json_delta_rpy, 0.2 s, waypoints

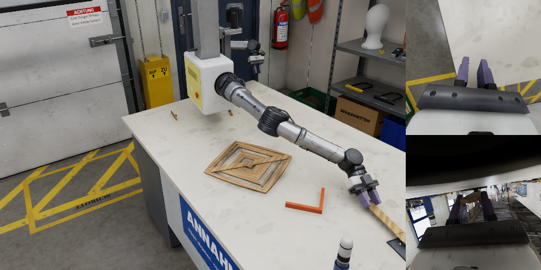R 254 -969 31, -7 -85 -52, 100 -9 0, 31. L 439 253 109, -8 -49 -87, -99 17 0, 20. Base. Camera -586 -1646 896, 26 82 -51, 94 -34 -6

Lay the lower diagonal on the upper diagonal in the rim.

{"right": {"position": {"x": 5.3, "y": 19.3, "z": -1.9}, "rotation": {"roll": 0.4, "pitch": -0.1, "yaw": -0.4}, "grip": 0.00}, "left": {"position": {"x": 0.2, "y": 2.0, "z": 0.8}, "rotation": {"roll": 0.1, "pitch": 0.0, "yaw": 0.0}}}
